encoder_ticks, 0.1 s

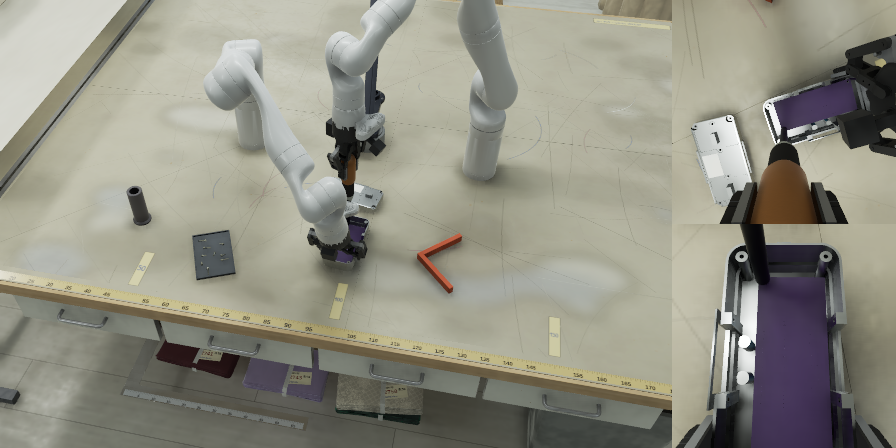R joints 17 65 -36 65 17 73 -53, 467 15 31, -37 5 -93, 12 99 0, 79. L joints 56 22 13 97 -6 61 -106, 357 13 215, 0 0 -100, 91 -42 0, 36. Camera 1592 259 1328, -68 -15 -72, -21 98 -1
2240,2789,1640,2787,2244,2877,1444,79,2688,2300,2199,3153,1984,2745,838,36

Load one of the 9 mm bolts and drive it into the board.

2239,2795,1643,2792,2246,2867,1443,70,2687,2303,2199,3158,1984,2738,839,0
